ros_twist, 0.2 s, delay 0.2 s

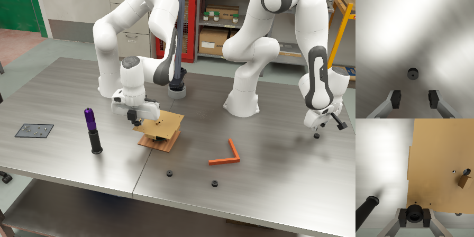R 442 -68 886, 0 0 -100, 0 100 0, 24. L 199 712 823, 0 0 -100, 69 -72 0, 44. Camera 1357 329 1653, -77 -19 -61, -24 97 1

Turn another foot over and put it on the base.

right_twist: {linear: {x: 0.000, y: 0.000, z: 0.000}, angular: {x: 0.00, y: 0.00, z: 0.00}}
right_gripper: {position: 0.000}
left_twist: {linear: {x: -0.002, y: 0.002, z: -0.007}, angular: {x: 0.00, y: 0.00, z: 0.00}}
left_gripper: {position: 0.044}
